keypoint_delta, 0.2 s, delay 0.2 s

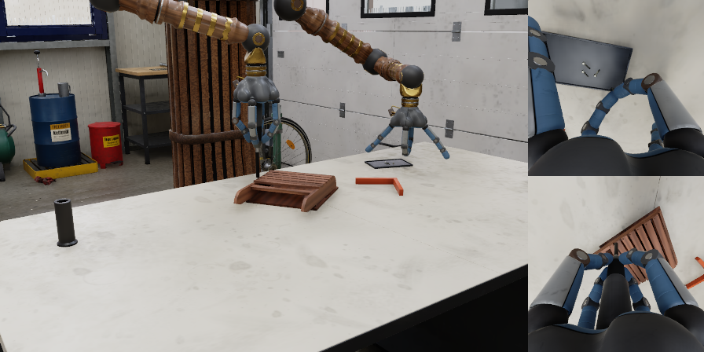R -26 323 1605, -1 100 1, 98 1 -19, 22, tips 0 -21 178, 21 -1 178, 0 21 178, -21 0 179. L 510 470 1954, -1 100 -1, 39 1 92, 0, tips 0 8 162, 140 0 163, 1 -7 162, -138 0 164. Base. Camera 1266, 0 27 96, 100 2 0

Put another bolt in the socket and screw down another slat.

R500509500514500497485500503t495530481i462500471m498458468r545498465 L486452488464498482470494480t500497498i502500499m500501500r500500500 B500500500
